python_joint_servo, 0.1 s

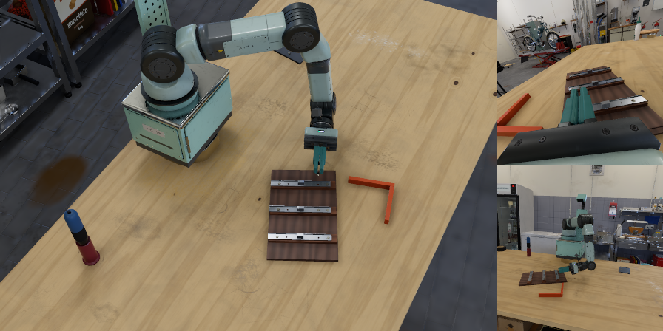R joints -34 77 5 96 -78 87 -6, 433 41 72, 39 -91 -16, -92 -40 1, 5. Camera 917 -1001 1465, -37 53 -77, 86 51 -6
arm.servo_j([-0.597, 1.348, 0.084, 1.673, -1.354, 1.517, -0.113])
arm.gripper.move(0.005)

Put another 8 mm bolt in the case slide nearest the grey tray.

arm.servo_j([-0.608, 1.398, 0.052, 1.671, -1.409, 1.492, -0.070])
arm.gripper.move(0.003)
